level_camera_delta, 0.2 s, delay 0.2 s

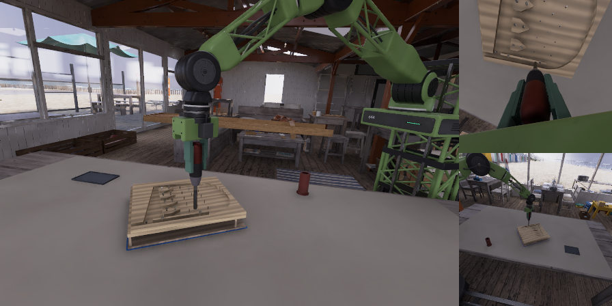R -77 205 557, 0 100 -1, 67 1 74, 32. Base. Camera 379, 1 26 96, 100 -5 0

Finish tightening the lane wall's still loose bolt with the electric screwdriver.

R513503505500500500468
